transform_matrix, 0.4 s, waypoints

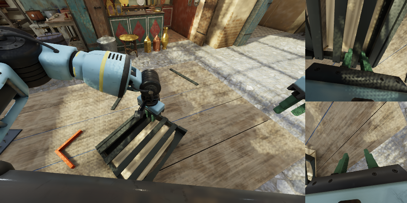R 433 -440 257, 0 0 -100, -9 -100 0, 46. L 464 33 114, 0 -1 -100, 60 80 -1, 23. Base. Head 4 49. Camera 196 6 538, 66 5 -75, 7 -100 0
right matrix: 0.996 -0.093 -0.002 0.433 -0.093 -0.996 -0.003 -0.440 -0.002 0.003 -1.000 0.257; gripper: 0.046
left matrix: -0.801 0.598 -0.001 0.464 0.598 0.801 -0.009 0.033 -0.005 -0.008 -1.000 0.114; gripper: 0.023
base: 0.000 0.000 0.000
head: 0.071 0.852

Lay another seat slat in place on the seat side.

right matrix: 0.996 -0.093 -0.002 0.432 -0.093 -0.996 -0.003 -0.440 -0.001 0.003 -1.000 0.257
left matrix: -0.800 0.600 0.015 0.464 0.600 0.800 -0.011 0.033 -0.019 0.000 -1.000 0.109; gripper: 0.000
